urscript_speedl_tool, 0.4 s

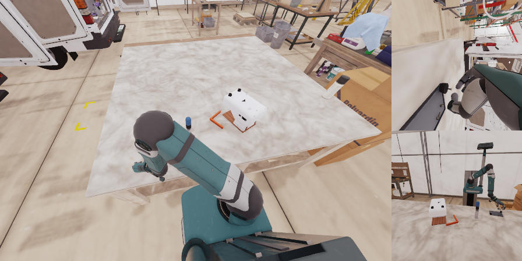R -323 757 316, -23 71 66, -96 -4 -29, 6, tips 18 32 107, 18 62 108, 7 44 74. Base. Camera 800, 0 80 59, 100 0 0

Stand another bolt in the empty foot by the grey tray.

speedl(in_tool([-0.005, -0.003, 0.002, 0.22, 0.52, 0.36]), a=5)
rq_move(240)
set_thumb([0.000, -0.004, 0.001])
set_index([0.000, 0.001, 0.002])
set_middle([0.000, 0.000, 0.002])
set_base([0.000, 0.000, 0.000])
